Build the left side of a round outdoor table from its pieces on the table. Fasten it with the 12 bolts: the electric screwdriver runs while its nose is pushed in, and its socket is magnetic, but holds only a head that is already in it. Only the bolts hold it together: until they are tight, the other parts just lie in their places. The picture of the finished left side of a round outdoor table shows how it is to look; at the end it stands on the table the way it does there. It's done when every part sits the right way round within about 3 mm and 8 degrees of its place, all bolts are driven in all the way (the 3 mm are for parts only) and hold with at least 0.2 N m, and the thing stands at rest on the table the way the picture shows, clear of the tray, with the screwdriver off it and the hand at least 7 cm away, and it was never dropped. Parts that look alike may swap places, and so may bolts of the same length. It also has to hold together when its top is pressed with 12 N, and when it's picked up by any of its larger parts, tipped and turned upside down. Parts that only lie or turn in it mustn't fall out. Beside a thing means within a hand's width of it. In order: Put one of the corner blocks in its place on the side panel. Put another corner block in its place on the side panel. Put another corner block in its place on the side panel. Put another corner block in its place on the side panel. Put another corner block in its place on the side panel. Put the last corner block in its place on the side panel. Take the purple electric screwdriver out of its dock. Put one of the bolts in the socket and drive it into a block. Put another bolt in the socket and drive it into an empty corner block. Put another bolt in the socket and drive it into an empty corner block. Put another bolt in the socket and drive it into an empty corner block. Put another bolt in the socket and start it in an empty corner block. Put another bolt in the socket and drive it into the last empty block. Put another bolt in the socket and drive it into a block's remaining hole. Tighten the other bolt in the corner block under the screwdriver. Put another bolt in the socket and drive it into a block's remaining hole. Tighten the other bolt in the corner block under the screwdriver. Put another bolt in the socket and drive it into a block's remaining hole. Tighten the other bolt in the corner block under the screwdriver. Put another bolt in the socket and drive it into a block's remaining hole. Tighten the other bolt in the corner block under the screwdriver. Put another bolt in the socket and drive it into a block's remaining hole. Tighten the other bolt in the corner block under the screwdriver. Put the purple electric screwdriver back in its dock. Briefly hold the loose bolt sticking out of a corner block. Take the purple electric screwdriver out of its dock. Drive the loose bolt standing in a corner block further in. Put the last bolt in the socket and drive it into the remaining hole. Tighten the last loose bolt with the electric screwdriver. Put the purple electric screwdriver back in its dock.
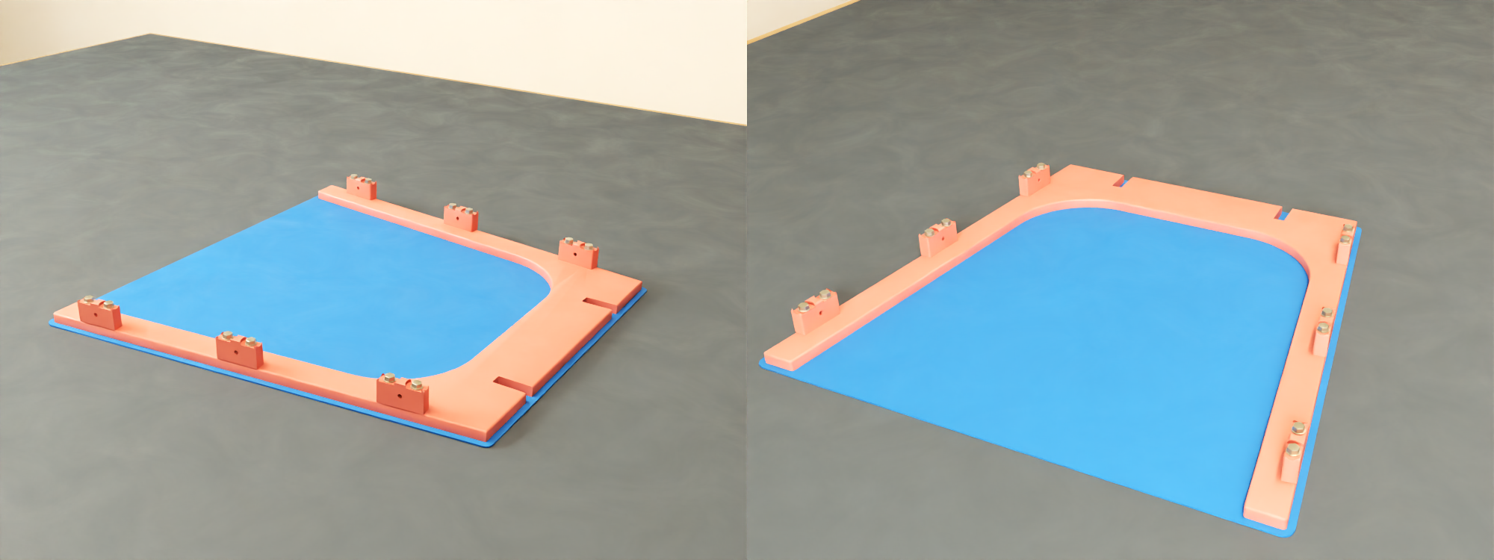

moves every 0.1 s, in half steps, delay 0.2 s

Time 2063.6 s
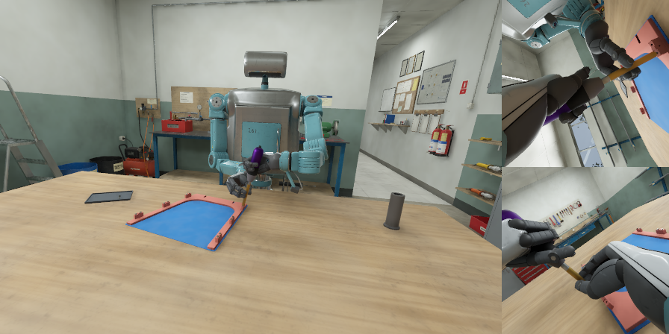C513 R499568435549523416415490448004t515537623i518557624m503557625e459565549 L492545425410523464541519411000t565404579i521468578m506472565e569537484

hold
hold
hold
hold
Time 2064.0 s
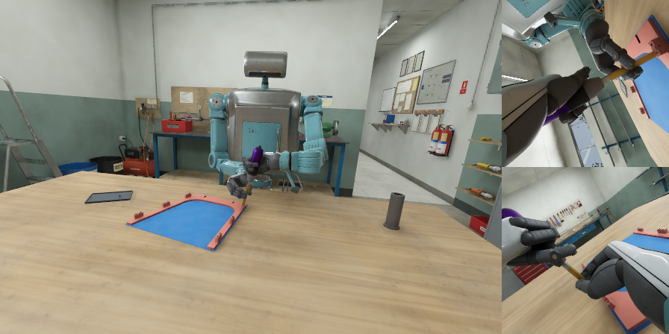C513 R499569434549523416415490448002t515539622i516556624m503555625e459565549 L492545425410524464541519411000t565404579i521468578m506471565e569537484

Rt503526488i503482491
Rt503525488
hold
R489496509500496500500t503525488i498483492 L502500499502494499500
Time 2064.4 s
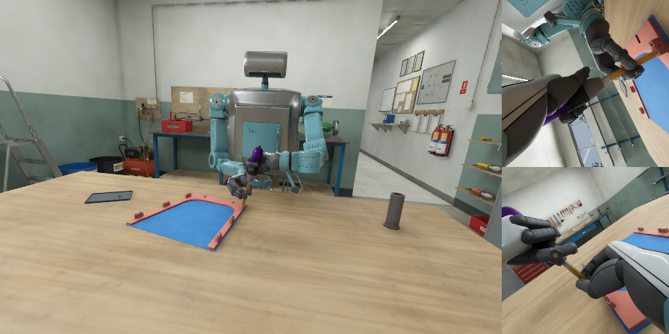C513 R500569434550523416415490447000t516541622i521555624m503554625e459565548 L492545425410524464541519411000t565404579i521468578m506471565e570537484

R489496509502488499500i497484492e464500503 L503500497504486498500
R486496508504484498500m501492495 L505502496504482498500
R484496507505482498500t504523488 L506502493504480498500
R484498507505482498500 L506502493505478498500
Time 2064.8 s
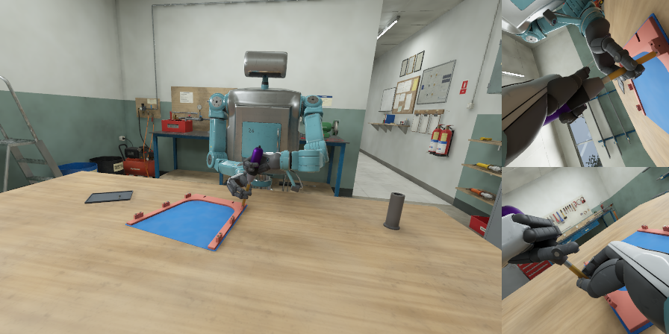C513 R500569434556523421420492441000t515542622i516554624m503552624e454565548 L493545424414526456549520415000t565404579i521468578m506471565e572541487

R484498507503482497500 L506502493505478498500
R484498507503482497500t504525487i503482492m501491495 L507502495504478498500e528518518
R483496505505482498500t504525488 L507502495504478498500e537512514
R483496505505482498500 L507502495505478498500
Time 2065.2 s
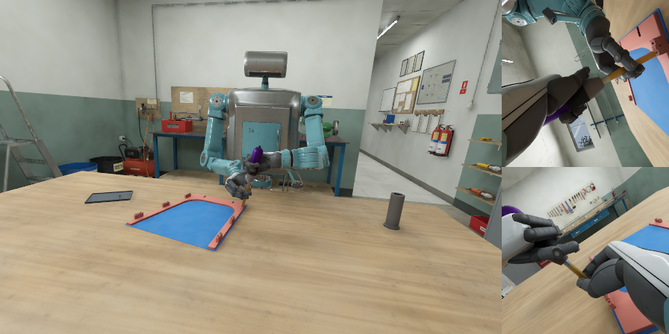C513 R500569434568524430429496430000t515543622i518554624m503552624e446564545 L494546422423529444563522425000t564404579i521468578m506471565e576546492

R480494504504482498500 L505502496505478498500
R482494504504482498500 L505502498504480498500e520512515
R482494504504482498500 L507502497504480498500
R481496502504482498500 L507502495504478498500
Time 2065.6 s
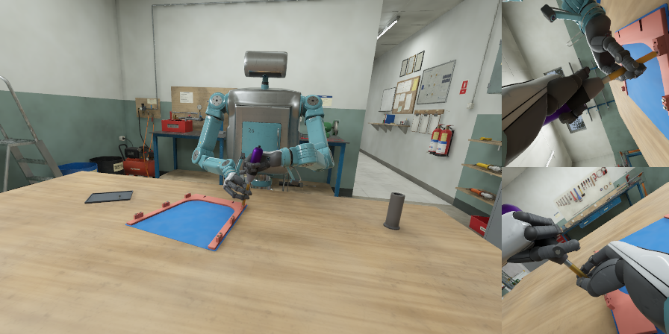C513 R500569434577525442440500420000t516543622i522553624m503551624e436560541 L495546421434533433575522437000t565404579i521468578m506471565e581548495

R480496500503482497500 L507502495504478498500
R480496500504486498500t503524487i498482491m502491496 L505500498504484498500
hold
Ri498482492
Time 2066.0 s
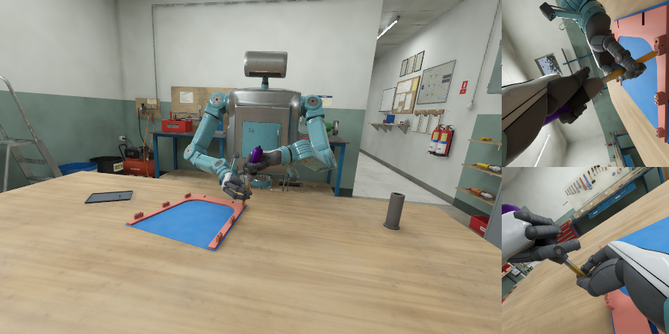C513 R501569435585525453451503413000t516544622i521553624m504551623e428556536 L497547420445537425584522450000t565404579i521468578m506471565e584550497

hold
Rt503525487m500491495
hold
Ri498482491
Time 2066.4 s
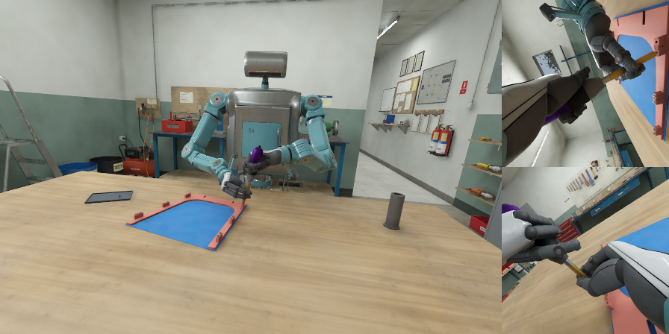C513 R501569435585525454452503413000t516544622i521553624m505550624e428555536 L497547420446537425584522451000t565404579i521468578m506471565e584550498

hold
hold
hold
hold
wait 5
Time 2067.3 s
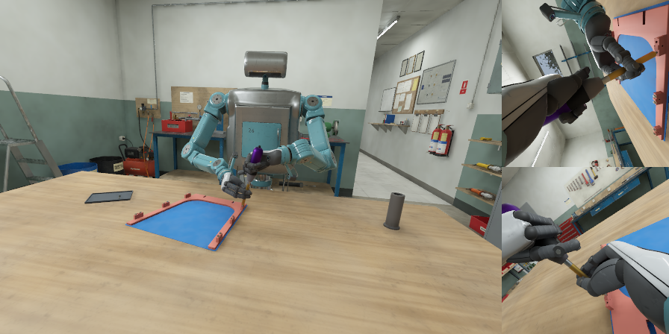C513 R500569435585525454452503413000t516544622i522553624m506550624e427555536 L497547420446537425584523451000t565404579i521468578m506471565e584550498

hold
hold
hold
hold
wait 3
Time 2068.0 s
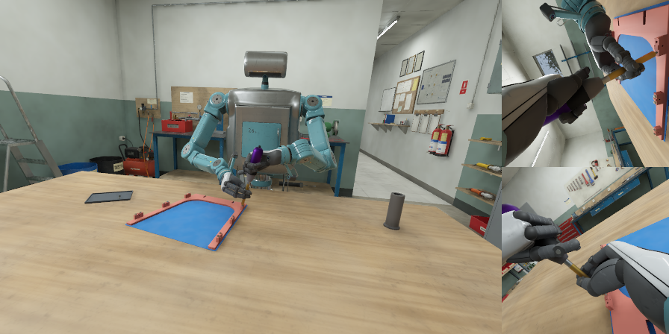C513 R500569435585525454452503413000t516544622i522553624m506549624e427555536 L497547420446537425584523451000t564404579i521468578m506472565e584550498

hold
Rt504525487
hold
hold
Rt503525487
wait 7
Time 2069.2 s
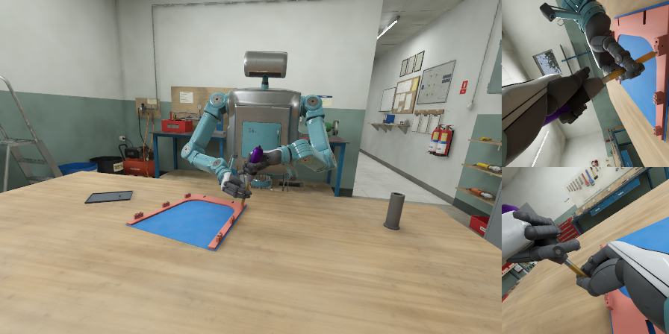C513 R500569435585525454452503413000t516544622i522553624m506549624e427555536 L497547420446537425584523451000t564404579i521468578m506472565e584550498

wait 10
Rm499492496
hold
hold
Ri498481491
hold
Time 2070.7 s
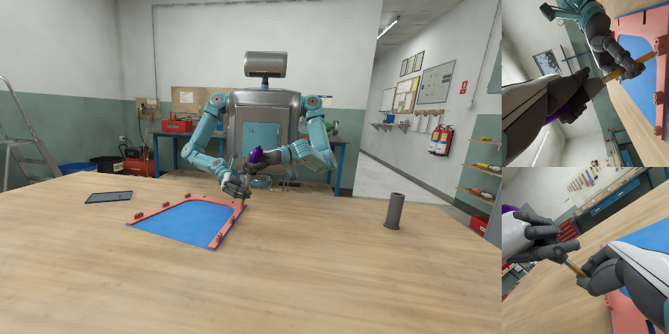C513 R500569435585525454452503413000t516544622i522553624m504549624e427555536 L497547420446537425584523451000t564404579i521468578m506472565e584550498

hold
Rt504525487
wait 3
R487498499
R488498499t503525487
R490498498
R492500497t503525487m501493496
